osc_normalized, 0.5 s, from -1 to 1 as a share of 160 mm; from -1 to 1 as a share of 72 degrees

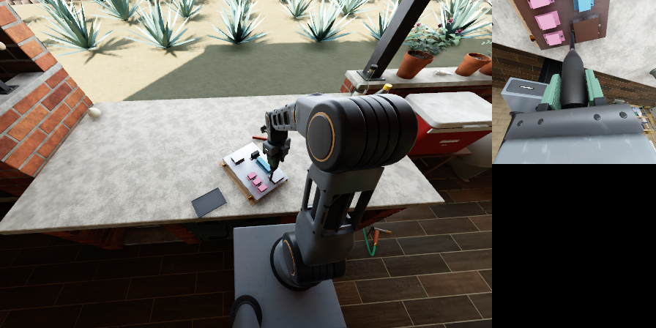R 413 10 225, -15 -9 -98, 52 -85 0, 37. Base. Head -4 54. Camera 13 162 764, 59 -4 -81, -7 -100 0

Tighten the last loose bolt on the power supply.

[0.142, -0.240, 0.127, 0.000, 0.001, 0.007, 1.00, 0.000, 0.000, 0.000, 0.000, 0.000]
